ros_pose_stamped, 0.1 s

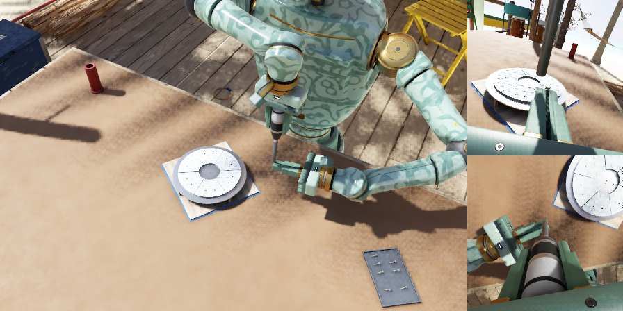R 483 66 278, 0 1 -100, 1 -100 -1, 33. L 470 74 118, 15 -99 -7, -99 -15 0, 2. Base. Camera 1157 339 976, -57 -34 -75, -51 86 0
right_pose: {position: {x: 0.4828, y: 0.0664, z: 0.2785}, orientation: {x: -1.000, y: -0.004, z: 0.000, w: 0.003}}
right_gripper: {position: 0.0326}
left_pose: {position: {x: 0.4703, y: 0.0739, z: 0.1176}, orientation: {x: 0.554, y: -0.476, z: 0.518, w: 0.445}}
left_gripper: {position: 0.0018}
base: {forward: 0.0000, left: 0.0000, turn_left: 0.000}

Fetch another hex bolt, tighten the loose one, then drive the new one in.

right_pose: {position: {x: 0.4821, y: 0.0662, z: 0.2789}, orientation: {x: -1.000, y: -0.004, z: 0.000, w: 0.003}}
right_gripper: {position: 0.0227}
left_pose: {position: {x: 0.4701, y: 0.0743, z: 0.1175}, orientation: {x: 0.554, y: -0.476, z: 0.518, w: 0.445}}
left_gripper: {position: 0.0031}
